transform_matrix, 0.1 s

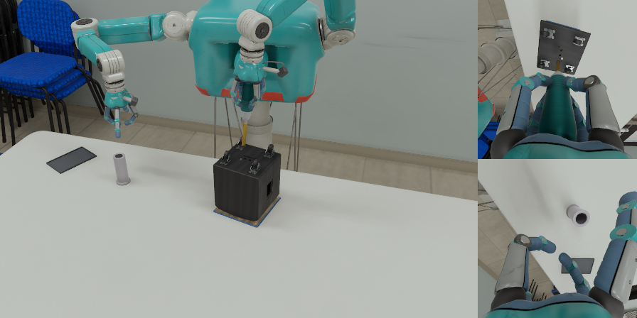R 341 -386 945, 3 5 -100, 27 -96 -4, 11, tips 0 -12 111, 96 0 108, 0 12 111, -94 0 110. L 436 46 1114, -1 -8 -100, 77 64 -6, 26, tips 0 20 122, 20 0 122, 0 -20 122, -21 0 122. Base. Camera 1589 264 1693, -82 -17 -55, -20 98 -1
right matrix: 0.962 0.272 0.029 0.341 0.270 -0.961 0.052 -0.386 0.042 -0.042 -0.998 0.945; gripper: 0.011; thumb: 0.000 -0.012 0.111; index: 0.096 0.000 0.108; middle: 0.000 0.012 0.111; ring: -0.094 0.000 0.110
left matrix: -0.641 0.767 -0.014 0.436 0.765 0.638 -0.083 0.046 -0.054 -0.064 -0.996 1.114; gripper: 0.026; thumb: 0.000 0.020 0.122; index: 0.020 0.000 0.122; middle: 0.000 -0.020 0.122; ring: -0.021 0.000 0.122
base: 0.000 0.000 0.000

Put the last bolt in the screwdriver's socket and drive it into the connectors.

right matrix: 0.979 0.204 0.006 0.341 0.204 -0.979 -0.007 -0.390 0.004 0.008 -1.000 0.950; index: 0.095 0.000 0.109; ring: -0.097 0.000 0.107
left matrix: -0.614 0.790 0.003 0.443 0.790 0.614 -0.007 0.066 -0.008 -0.002 -1.000 1.122; gripper: 0.011; thumb: 0.000 -0.010 0.102; index: -0.022 0.003 0.086; middle: 0.002 0.020 0.089; ring: 0.019 0.003 0.088
base: 0.000 0.000 -0.001
